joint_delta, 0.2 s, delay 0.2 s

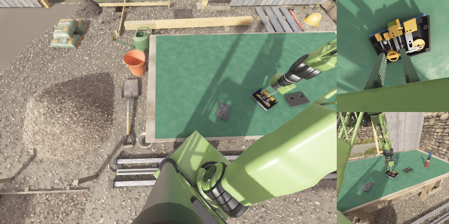R joints -6 38 122 0 19 -158, 719 63 57, 1 0 -100, -28 -96 0, 33. Torso joints 578. Base. Camera -21 236 713, 25 26 -93, 72 -69 0

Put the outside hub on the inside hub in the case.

R490514512505484456467 B500500500
